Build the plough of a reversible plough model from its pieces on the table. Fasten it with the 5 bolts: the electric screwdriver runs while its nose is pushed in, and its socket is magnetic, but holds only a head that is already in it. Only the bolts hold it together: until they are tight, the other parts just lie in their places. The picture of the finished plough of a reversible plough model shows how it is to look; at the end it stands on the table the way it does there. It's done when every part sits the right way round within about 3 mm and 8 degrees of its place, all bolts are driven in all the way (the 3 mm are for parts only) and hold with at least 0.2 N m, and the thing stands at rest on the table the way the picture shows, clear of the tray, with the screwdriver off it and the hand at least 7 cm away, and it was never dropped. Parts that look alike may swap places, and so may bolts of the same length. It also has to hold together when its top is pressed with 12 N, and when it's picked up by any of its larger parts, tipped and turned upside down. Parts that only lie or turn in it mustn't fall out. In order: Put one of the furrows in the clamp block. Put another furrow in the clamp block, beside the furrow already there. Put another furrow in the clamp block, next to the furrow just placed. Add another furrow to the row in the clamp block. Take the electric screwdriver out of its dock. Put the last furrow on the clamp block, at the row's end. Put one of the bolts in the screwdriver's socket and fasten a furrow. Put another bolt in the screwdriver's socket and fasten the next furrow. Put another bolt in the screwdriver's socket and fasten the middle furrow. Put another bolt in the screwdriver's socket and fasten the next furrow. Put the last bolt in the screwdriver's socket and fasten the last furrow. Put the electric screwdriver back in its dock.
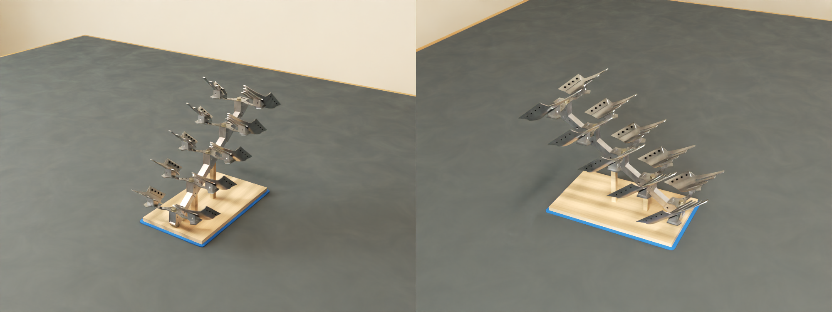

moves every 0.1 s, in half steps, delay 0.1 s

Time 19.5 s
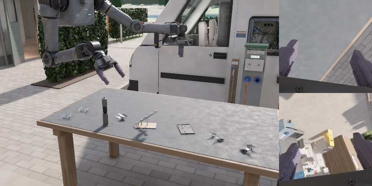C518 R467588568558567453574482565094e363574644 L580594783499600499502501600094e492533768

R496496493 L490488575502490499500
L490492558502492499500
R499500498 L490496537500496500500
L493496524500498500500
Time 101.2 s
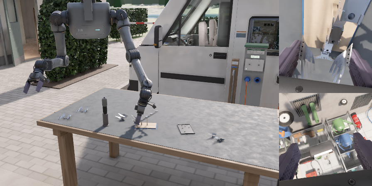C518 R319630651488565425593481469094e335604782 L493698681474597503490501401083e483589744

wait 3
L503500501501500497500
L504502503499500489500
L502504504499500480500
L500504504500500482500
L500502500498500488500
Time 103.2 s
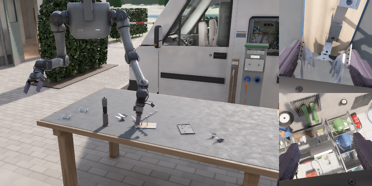C518 R319630651488565425593481469094e335604782 L494698681488599503490502401083e480593749

L495502503498500505500
L493504504501500506500
hold
L494504501500500504500
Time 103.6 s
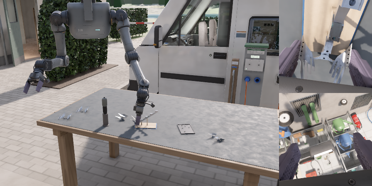C518 R319630651488565425593481469094e335604782 L493699681484599503490501401083e481592748

L494502501
L493502499502500504500
L492502498501500506500
L492504498499500507500
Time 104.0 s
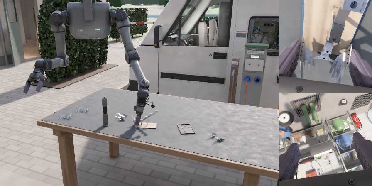C518 R319630651488565425593481469094e335604782 L493699681482598503490501401083e482591746

L495504503499500507500
L497504506501500506500
L502502504
L503502501
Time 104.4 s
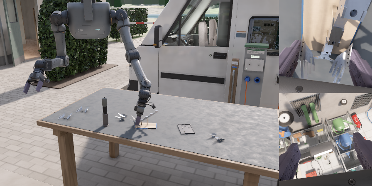C518 R319630651488565425593481469094e335604782 L493699681478598503490501401083e483590745

L501500502
L499500503
hold
hold
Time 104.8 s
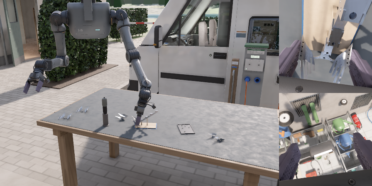C518 R319630651488565425593481469094e335604782 L493699681478597503490501401083e483589745

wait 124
L498500501500500500514
hold
hold
hold
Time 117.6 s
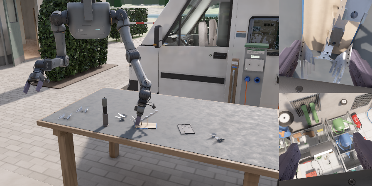C518 R319630651488565425593481469094e335604782 L493699681478597503490501401083e483589745

hold
L502500499
hold
L502494499
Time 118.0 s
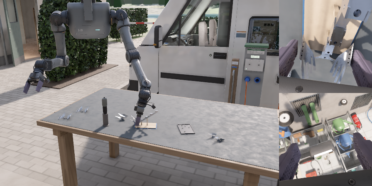C518 R319630651488565425593481469094e335604782 L493699682478597503490501401094e483589745

L502484499
L506474499
L510466497e493516524
L504470500
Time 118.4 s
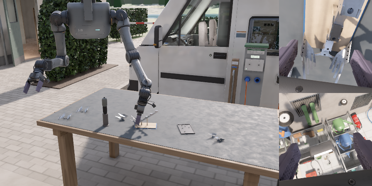C518 R319630651488565425593481469094e335604782 L494695682478597503490501401094e482592749

L494480501500498500500
L477484503502492499500
L463480506504488498500
L444474510503484496500
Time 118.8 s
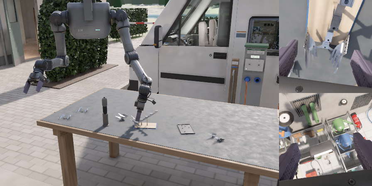C518 R319630651488565425593481469094e335604782 L492690682478598503493501400094e479595753

L429466515503480494500
L417462524503476494500
L413462528502474495500
L411462532501472493500
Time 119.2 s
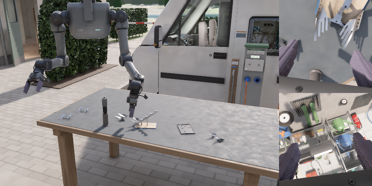C518 R319630651488565425593481469094e335604782 L475682686483598502510504401094e462602768

L409462533502472492500
L406466537501472493500
L407470538499474494500
L408474545499474494500
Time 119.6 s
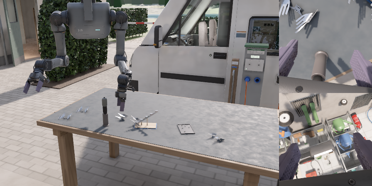C518 R319630651488565425593481469094e335604782 L456674694489599499532503405094e454604783

L411476545499472494500
L411482550497472495500
L411488554495474496500
L412490556494474497500
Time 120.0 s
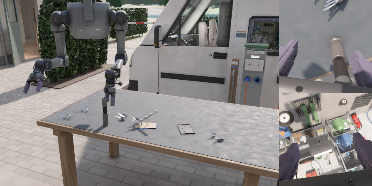C518 R319630651488565425593481469094e335604782 L438669702494600496549500413094e457604792

L415490552494474497500
L415494557493474499500
L410500564491474500500
L413508567491474500500
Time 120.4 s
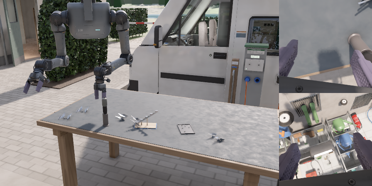C518 R319630651488565425593481469094e335604782 L416667716498599489567493427094e472603793

L419512561492474502500
L423520559491476505500
L426530560491476505500e483502464
L429540563490476507500
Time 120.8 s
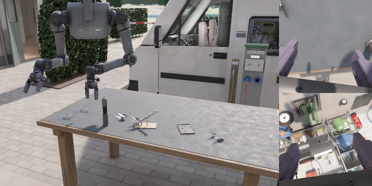C518 R319630651488565425593481469094e335604782 L400670728500598482579489440094e475603785

L432548564491476509500
L442554561492478511500
L445558559496480514500
L456556553498484513500
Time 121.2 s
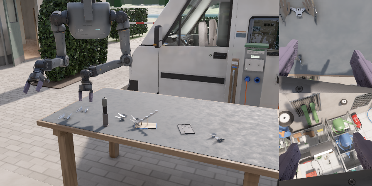C518 R319630651488565425593481469094e335604782 L384682743497597475591492458094e464604785

L466550543499488512500
L478540527502492508500
L485532515503496505500
L493524504502498504500
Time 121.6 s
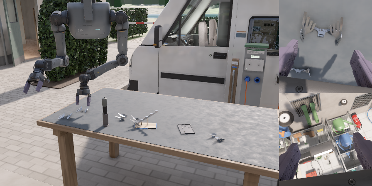C518 R319630651488565425593481469094e335604782 L377692751493597475594498467094e457604791

L497516499
hold
L499502498
hold
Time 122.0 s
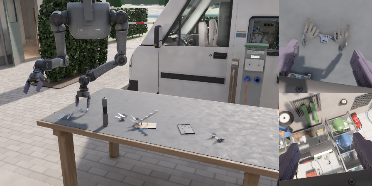C518 R319630651488565425593481469094e335604782 L376695751492597475594500467094e456604791

hold
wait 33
L500502500500498500500
L497506499
L495516498498496501500
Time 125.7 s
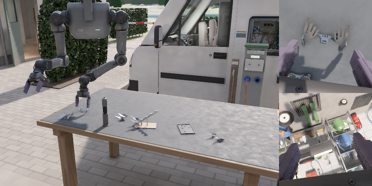C518 R319630651488565425593481469094e335604782 L377696751492597475595500468094e456604791

L494524497498496501500
L494526494
L496524493
L497518495
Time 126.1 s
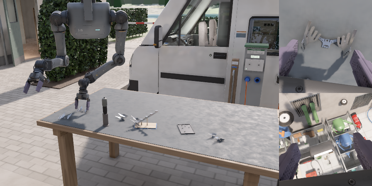C518 R319630651488565425593481469094e335604782 L375702750492596475595500470094e451604791

L498512496
hold
hold
L500500500500498500460
L500500500500498500460
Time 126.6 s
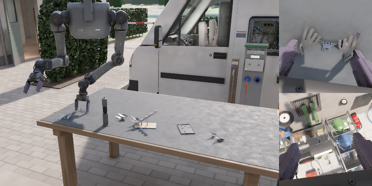C518 R319630651488565425593481469094e335604782 L375703749492596475595500470094e449604791

L500500500500500500460
L500500500
L500500500500500500460
L500500500500500500490
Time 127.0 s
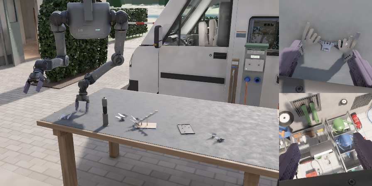C518 R319630651488565425593481469094e335604782 L375703749492596475596500470083e449604791

L500500500500500500490
L500500500500500500490
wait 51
L500494500
L501486502
L501476502
L504468500
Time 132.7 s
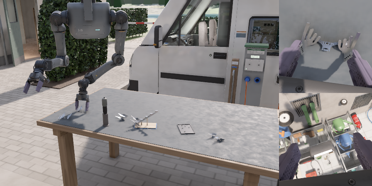C518 R319630651488565425593481469094e335604782 L375701750492596475595500470083e450604791

L505470497
L508482494501498502500
L520488487504492503500
L535488481504486503500
